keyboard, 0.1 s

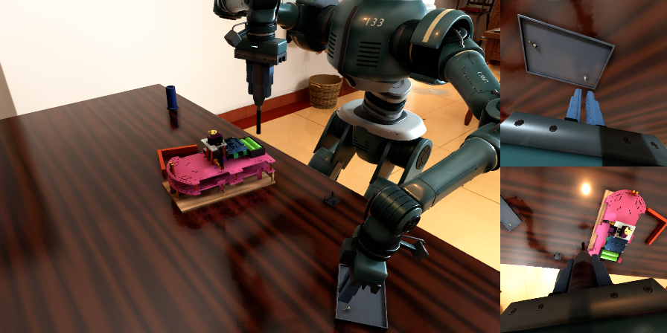R 22 318 886, 0 100 0, -85 0 53, 31. L 180 582 512, -25 97 5, -19 0 -98, 10. Base. Camera 634, 0 51 86, 100 0 0

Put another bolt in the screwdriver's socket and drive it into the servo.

R> d13 f15 s8 x31 L> f1
